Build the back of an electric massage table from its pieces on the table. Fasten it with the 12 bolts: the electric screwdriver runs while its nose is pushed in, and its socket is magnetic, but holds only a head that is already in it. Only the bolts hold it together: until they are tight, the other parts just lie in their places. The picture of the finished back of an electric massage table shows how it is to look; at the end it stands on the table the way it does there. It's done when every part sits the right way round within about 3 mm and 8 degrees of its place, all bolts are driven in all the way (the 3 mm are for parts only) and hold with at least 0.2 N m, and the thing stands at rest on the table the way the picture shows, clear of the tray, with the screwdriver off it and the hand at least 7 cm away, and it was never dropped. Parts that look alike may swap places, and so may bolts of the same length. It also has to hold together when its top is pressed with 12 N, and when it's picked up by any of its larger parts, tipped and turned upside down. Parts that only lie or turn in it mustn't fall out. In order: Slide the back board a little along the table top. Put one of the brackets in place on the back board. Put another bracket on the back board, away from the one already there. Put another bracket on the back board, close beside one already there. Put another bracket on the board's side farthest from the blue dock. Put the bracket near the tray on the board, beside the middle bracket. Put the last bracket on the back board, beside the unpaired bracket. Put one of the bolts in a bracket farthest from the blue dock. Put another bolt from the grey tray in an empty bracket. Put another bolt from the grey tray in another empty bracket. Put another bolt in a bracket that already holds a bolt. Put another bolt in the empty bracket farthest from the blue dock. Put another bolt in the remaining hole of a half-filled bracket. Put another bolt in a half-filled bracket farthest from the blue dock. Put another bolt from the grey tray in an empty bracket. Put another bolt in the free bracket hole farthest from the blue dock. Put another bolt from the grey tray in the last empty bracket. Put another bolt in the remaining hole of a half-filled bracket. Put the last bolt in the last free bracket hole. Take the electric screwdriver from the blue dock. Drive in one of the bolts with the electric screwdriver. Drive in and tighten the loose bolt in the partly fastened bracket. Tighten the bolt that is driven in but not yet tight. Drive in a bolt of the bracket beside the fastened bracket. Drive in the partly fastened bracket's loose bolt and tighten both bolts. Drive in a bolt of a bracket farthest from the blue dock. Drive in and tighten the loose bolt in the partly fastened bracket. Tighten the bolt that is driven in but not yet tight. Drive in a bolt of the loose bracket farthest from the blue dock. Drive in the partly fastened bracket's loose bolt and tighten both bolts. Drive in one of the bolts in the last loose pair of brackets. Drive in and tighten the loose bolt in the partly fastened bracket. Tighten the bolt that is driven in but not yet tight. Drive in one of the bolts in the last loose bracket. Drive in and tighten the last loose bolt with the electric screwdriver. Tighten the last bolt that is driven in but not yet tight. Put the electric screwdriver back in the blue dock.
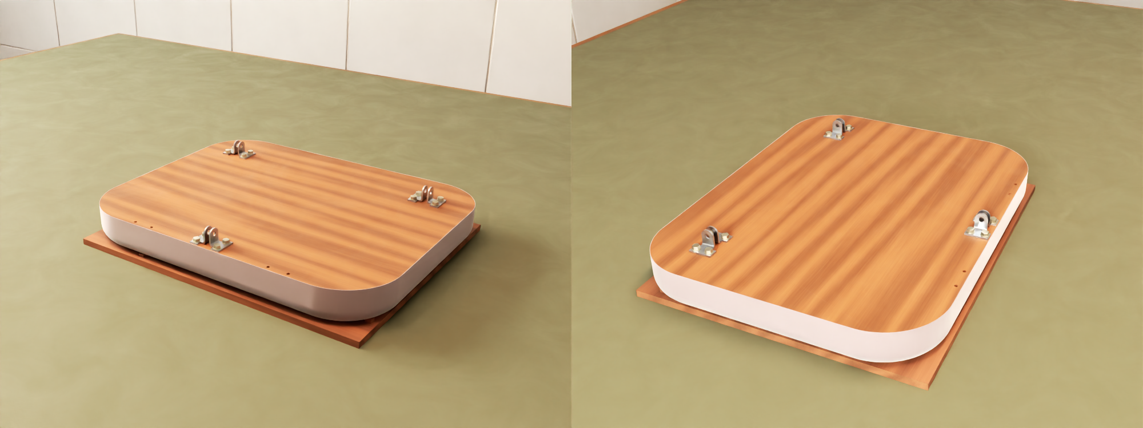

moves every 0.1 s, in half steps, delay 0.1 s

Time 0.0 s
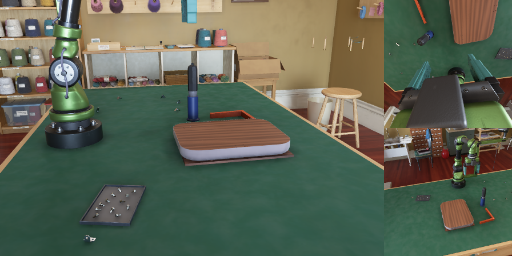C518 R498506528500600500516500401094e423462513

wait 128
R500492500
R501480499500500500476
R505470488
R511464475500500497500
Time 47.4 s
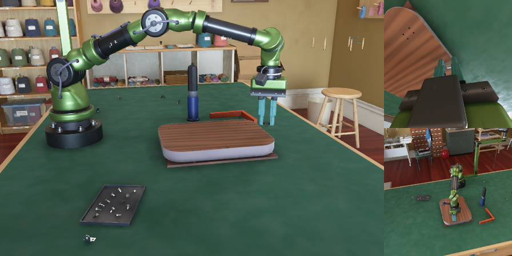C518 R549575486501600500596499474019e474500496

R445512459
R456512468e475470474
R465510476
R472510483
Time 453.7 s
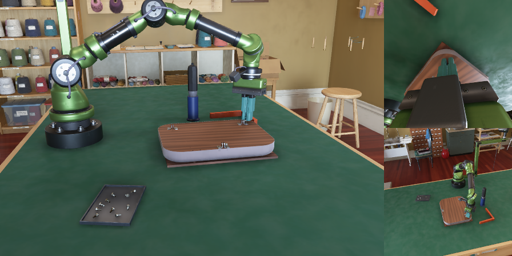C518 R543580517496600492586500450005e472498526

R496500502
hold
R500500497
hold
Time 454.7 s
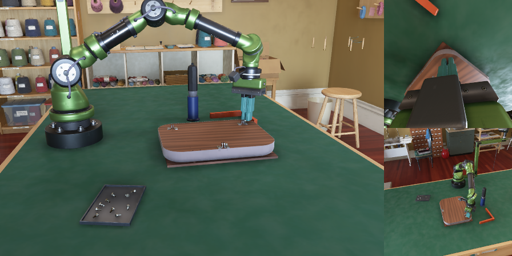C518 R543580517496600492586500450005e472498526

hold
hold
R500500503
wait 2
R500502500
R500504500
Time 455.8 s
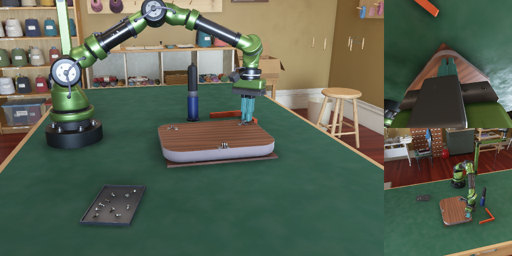C518 R543581518496600492586500450005e472498526

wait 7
R499504499
hold
R498504496
R500504497
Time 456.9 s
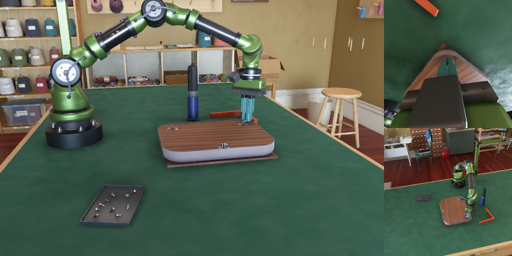C518 R543581517496600492586500450005e472498526

R501504501
hold
R499504504
R497502503
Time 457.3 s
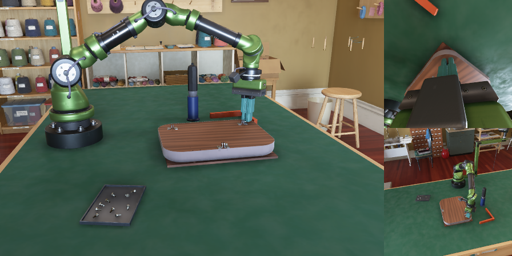C518 R543581517495600492586500450005e472498526

R499502501
R500502500
R503502500
hold
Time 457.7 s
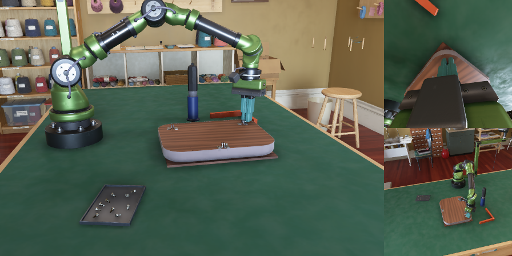C518 R543581517495600492586500449005e472498526

R503502503
R501504501
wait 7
R501504501501500499509
R501502501
hold
hold
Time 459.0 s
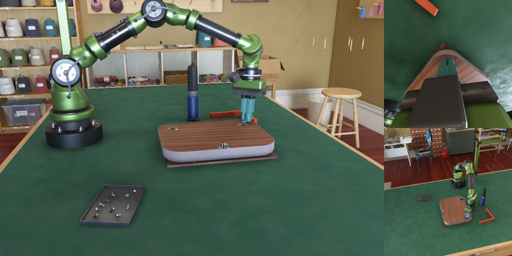C518 R543581517495600492586500449005e472498526

hold
hold
hold
R501502501500500500509
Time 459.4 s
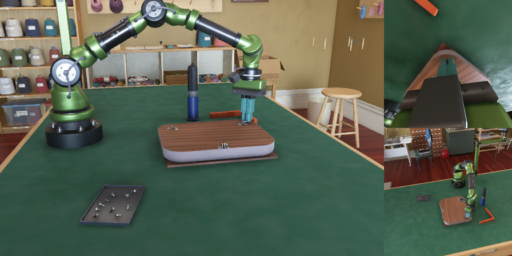C518 R543581517496600492586500449005e472498526

hold
hold
hold
hold
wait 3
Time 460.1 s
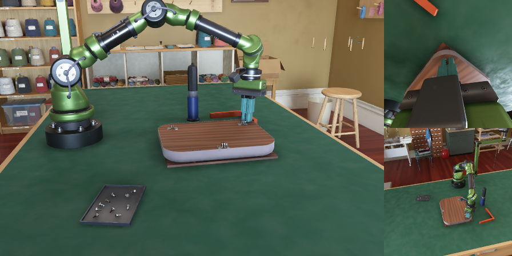C518 R543581517495600492586500449005e472498526

hold
R501502501501498499514
R501502501501498499506
R501502501500500500500
hold
R500500500500500500497
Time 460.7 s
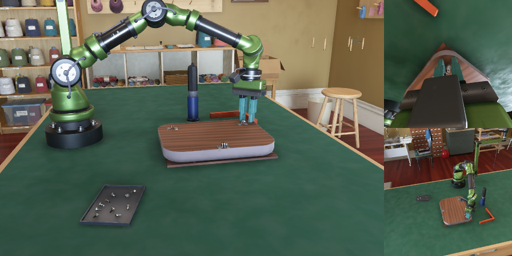C518 R543581517495600492586500450019e472499526

hold
hold
hold
R500500500500500500497
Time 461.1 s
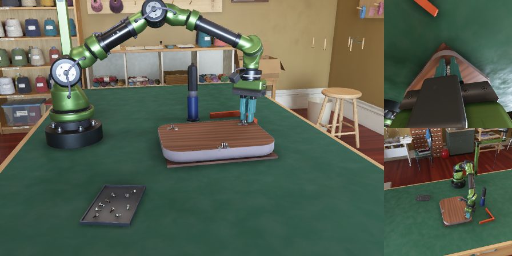C518 R543581517495600492586500450016e472498526

R500500500500500500497
hold
hold
hold
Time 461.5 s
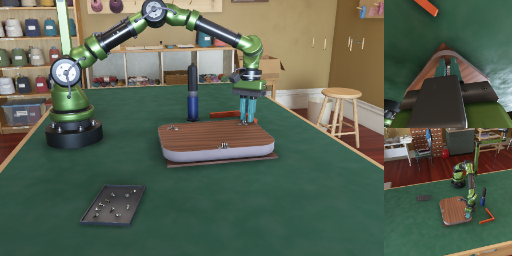C518 R543581517495600492586500450013e472498526

R500500500500500500497
hold
hold
hold
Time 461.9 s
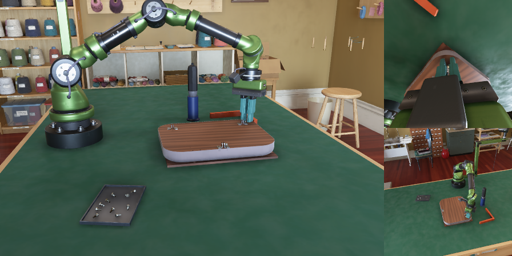C518 R543581517495600492586500450010e472498526

hold
hold
hold
R500500500500500500504
hold
hold
R500500500500500500497
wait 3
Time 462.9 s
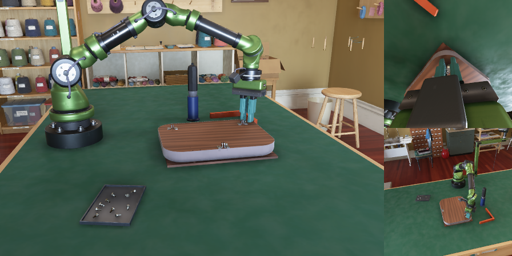C518 R543581517495600492586500450014e472498526

R500500500500500500509
hold
hold
hold
